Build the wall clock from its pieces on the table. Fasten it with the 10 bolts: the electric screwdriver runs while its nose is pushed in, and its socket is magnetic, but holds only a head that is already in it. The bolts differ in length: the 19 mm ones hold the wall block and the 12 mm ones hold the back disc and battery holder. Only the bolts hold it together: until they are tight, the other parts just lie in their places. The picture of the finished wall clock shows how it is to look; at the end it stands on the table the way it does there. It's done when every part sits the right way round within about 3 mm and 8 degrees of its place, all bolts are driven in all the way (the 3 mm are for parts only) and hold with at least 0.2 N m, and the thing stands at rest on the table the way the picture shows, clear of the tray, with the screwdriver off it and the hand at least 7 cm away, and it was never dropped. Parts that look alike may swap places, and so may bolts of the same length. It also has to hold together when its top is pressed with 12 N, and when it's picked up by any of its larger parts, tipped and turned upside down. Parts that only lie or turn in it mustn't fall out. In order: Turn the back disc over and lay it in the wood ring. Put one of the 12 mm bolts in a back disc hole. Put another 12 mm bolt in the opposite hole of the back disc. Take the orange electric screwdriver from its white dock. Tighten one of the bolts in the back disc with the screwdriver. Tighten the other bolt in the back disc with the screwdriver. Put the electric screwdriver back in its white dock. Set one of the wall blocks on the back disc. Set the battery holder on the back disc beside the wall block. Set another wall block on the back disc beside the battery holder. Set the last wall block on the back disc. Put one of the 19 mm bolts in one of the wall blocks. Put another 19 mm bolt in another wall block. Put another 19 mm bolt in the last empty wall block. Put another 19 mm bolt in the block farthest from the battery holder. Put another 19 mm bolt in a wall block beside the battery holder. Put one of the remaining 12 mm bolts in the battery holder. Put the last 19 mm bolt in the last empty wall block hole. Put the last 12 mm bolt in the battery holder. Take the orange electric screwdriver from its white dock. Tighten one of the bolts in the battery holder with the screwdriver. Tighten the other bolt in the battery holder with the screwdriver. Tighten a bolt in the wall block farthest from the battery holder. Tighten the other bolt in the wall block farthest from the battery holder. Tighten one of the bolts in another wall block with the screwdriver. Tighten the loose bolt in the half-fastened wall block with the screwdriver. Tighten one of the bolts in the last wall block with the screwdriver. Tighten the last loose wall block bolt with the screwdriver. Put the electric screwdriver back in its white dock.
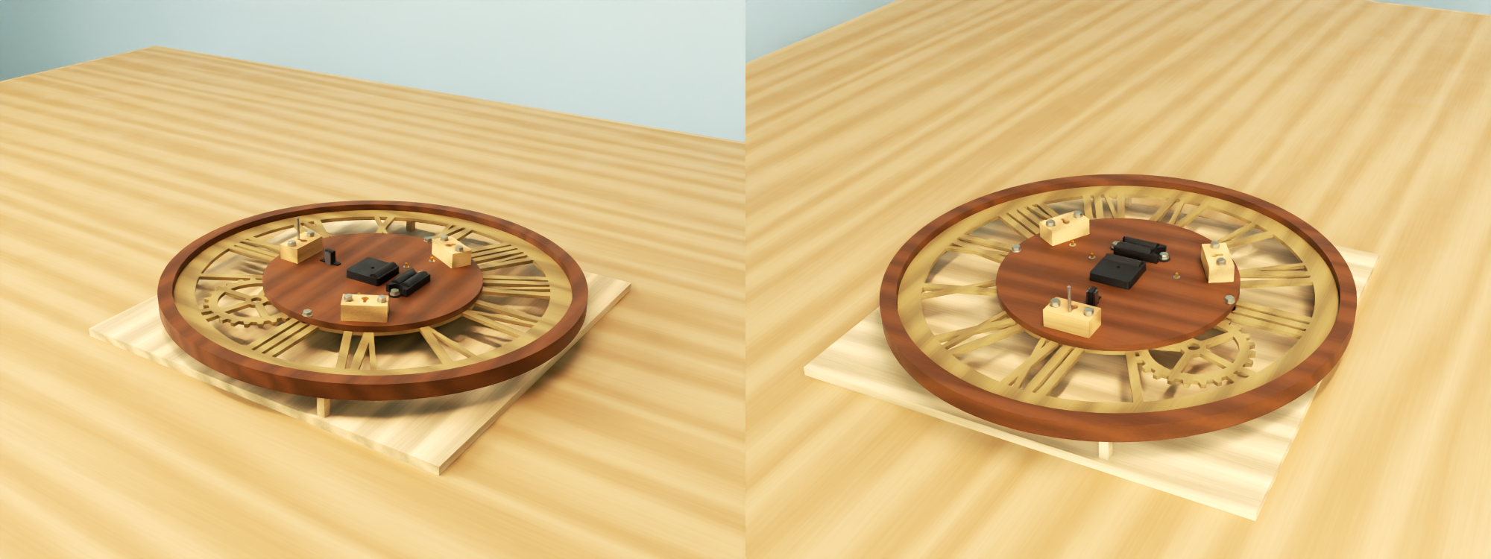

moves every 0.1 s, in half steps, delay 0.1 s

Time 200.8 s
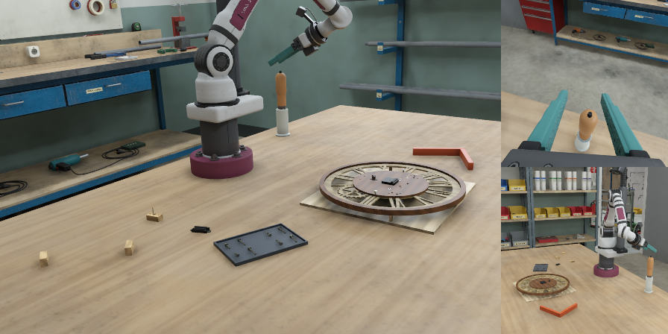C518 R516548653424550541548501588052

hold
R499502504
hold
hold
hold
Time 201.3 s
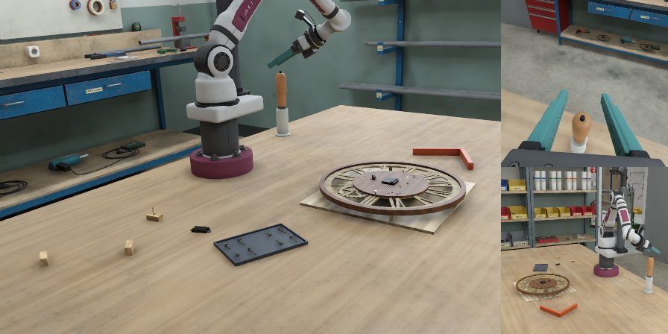C518 R516550656423550539546501589052

hold
R501508498
R501524498
R501540498500502500500
R500552500
R500556500
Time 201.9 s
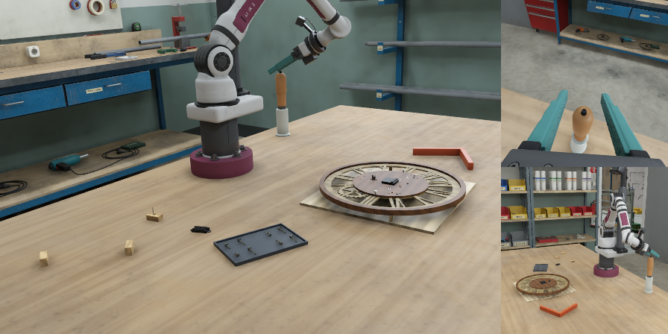C518 R516555656423550540546501589052

R500556500
R502550501
R502542501
R500530500
hold
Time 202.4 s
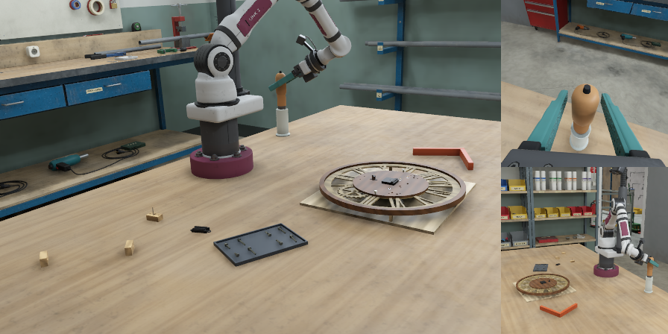C518 R516568656423550540546501589052

R500504500
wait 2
R500498500500500500460
R500498500500500500460
R500500500500500500460
R500500500500500500460
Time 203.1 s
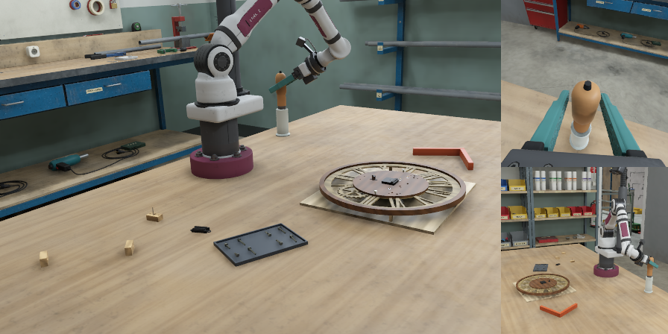C518 R516569656423550540546501589041

hold
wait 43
R500494500
R500476500
R501456498
R501442498
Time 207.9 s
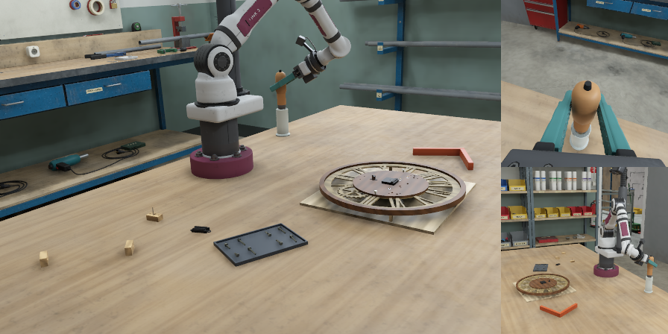C518 R516567656423550540546501589034

R501434498
R500430500
R501432496
R505438484500504503500
R512454463502512501500
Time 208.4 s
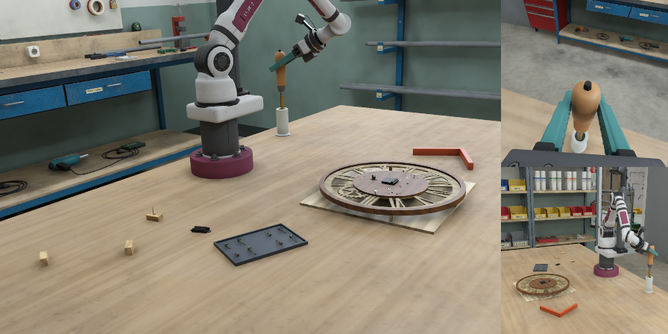C518 R516551655424551540547501588034

R519478435500520500500
R524494416499524502500
R527502409499526502500
R527504409498526499500
R528506407498524499500
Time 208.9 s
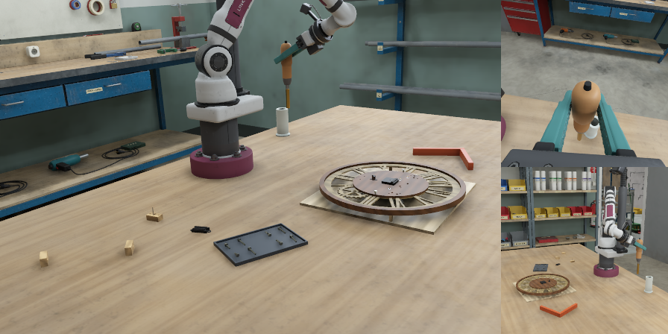C518 R521545638432550554563500578034

R527506406497524500500
R526504408499526502500
R524502409499526502500
R526502408497526500500
R528502407497526500500
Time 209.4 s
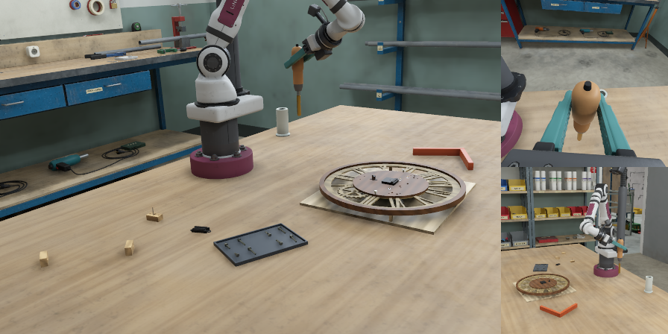C518 R528546614448550569580500560034

R530502406500526500500
R530502406500526500500
R530504406497526500500
R530506406497526500500
R528506405500526500500
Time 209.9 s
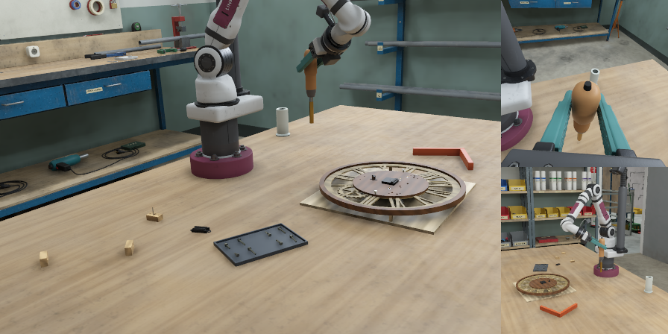C518 R536546590466550580592501539034

R528506405500526500500
R529506403497526500500
R529506403497528500500
R527506403500528500500
R527506403500528500500
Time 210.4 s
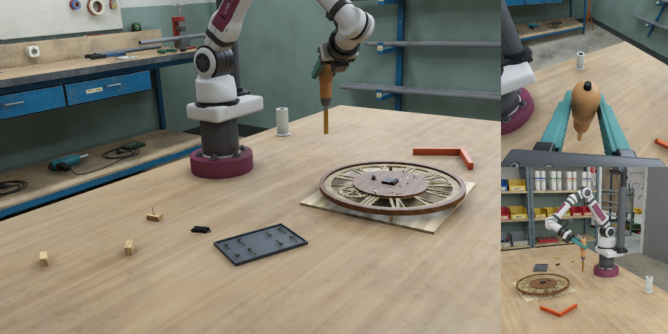C518 R543547565486551585599501515034

R529506403498528499500
R531504401498528499500
R531504401500528500500
R531504401500528500500
R532504400498530499500
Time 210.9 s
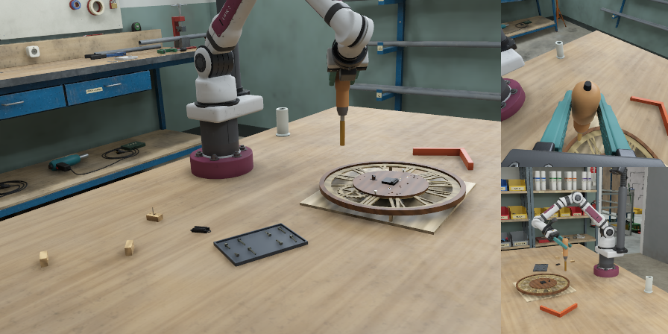C518 R551548539508550586600501491034

R532504397498530499500
R530504399500530500500
R531504404500528500500
R530506409498528499500
R527506422498524499500
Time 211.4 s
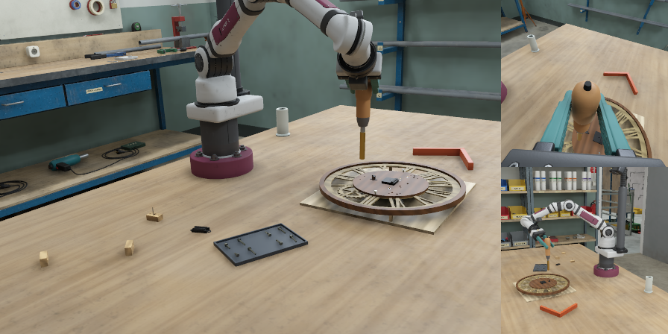C518 R559549513528551581594501467034

R519504441498518499500
R512502463498512499500
R507500482
hold
hold
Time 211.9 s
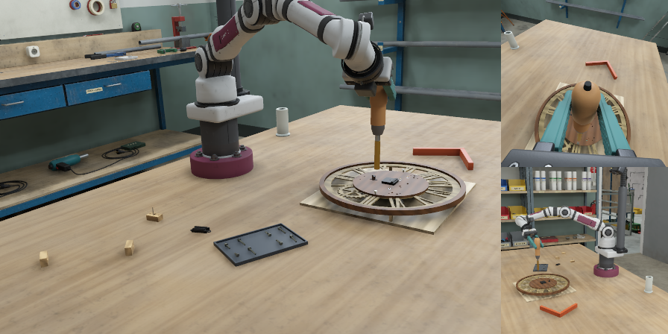C518 R563549500539551576589500454034

hold
R500500500
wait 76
R500500500
R500508500
R499514502
R497516500
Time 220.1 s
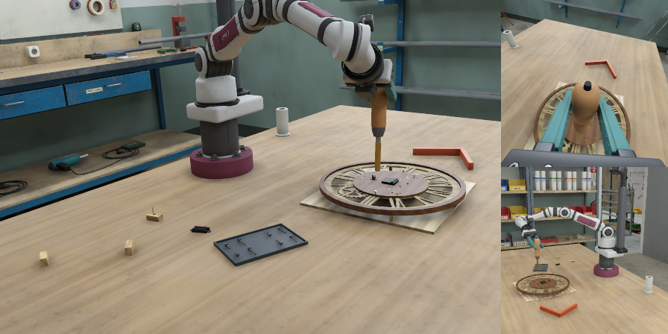C518 R563551500539551576589500454034

R498516499
R498518499
R499518502
R499516502
R500516500
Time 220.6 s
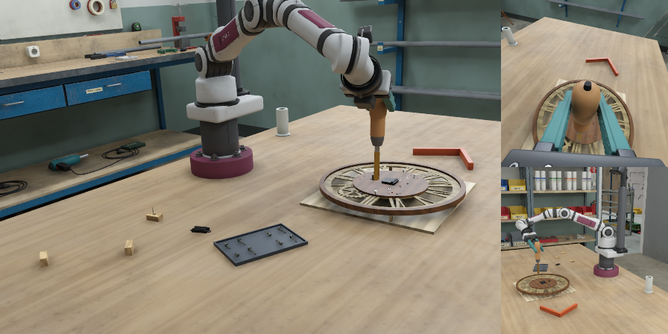C518 R562556500539551576589500454034

R498516499
R498518499
R498518499
R499516502
hold
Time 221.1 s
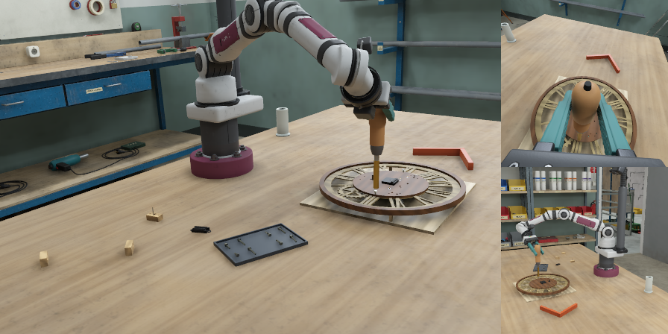C518 R562560500539551576589500454034

R500502500
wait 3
R498500499
R498504499
R500506500
R500510500
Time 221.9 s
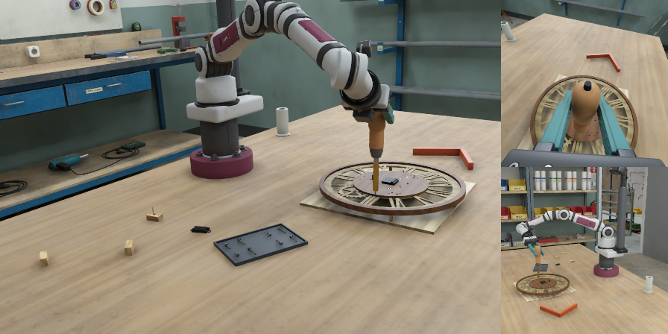C518 R562561500539551576589500454034

R500508500
R500504500
R500504500
R500504500500500500500
R500506500
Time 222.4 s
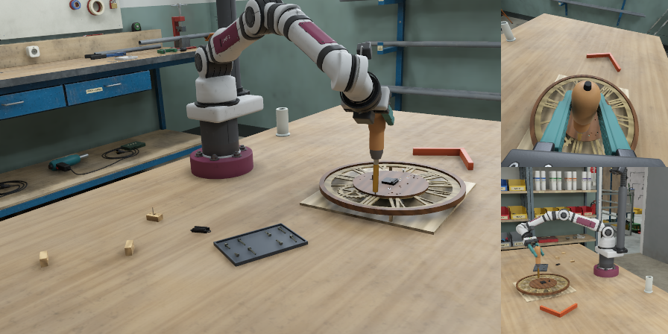C518 R562562500539551576589501454034

hold
R500506500
hold
R500506500
hold
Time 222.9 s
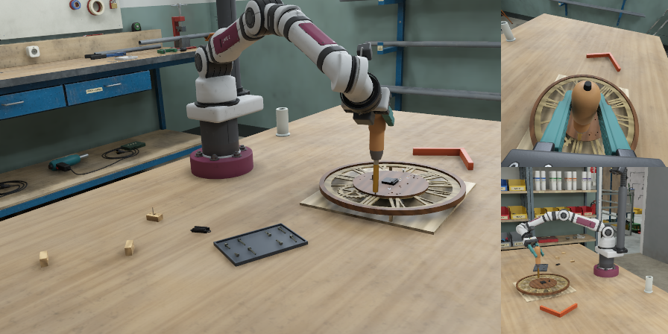C518 R562562500539551576589501454034

R499506502
R499508502
hold
hold
hold
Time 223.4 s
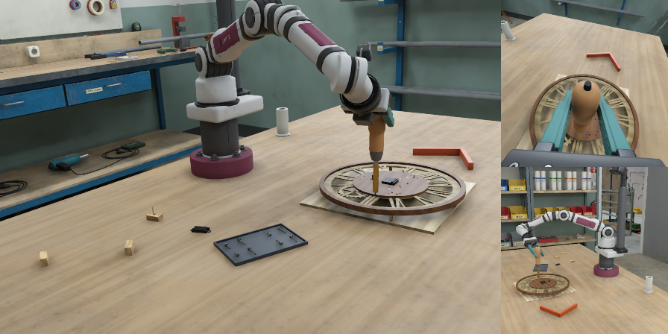C518 R562563500539551576589500454034

R500506500
hold
R500508500
hold
hold
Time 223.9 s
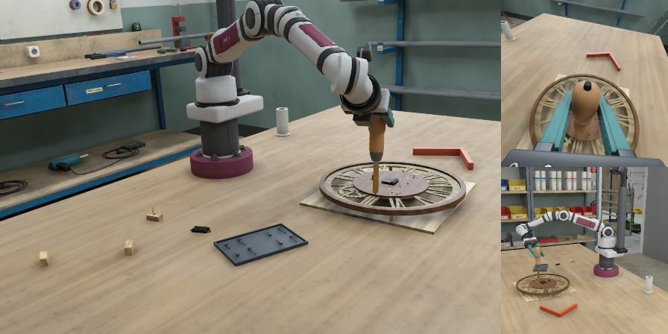C518 R562563500539551577589501454034

hold
R499508502
hold
hold
hold
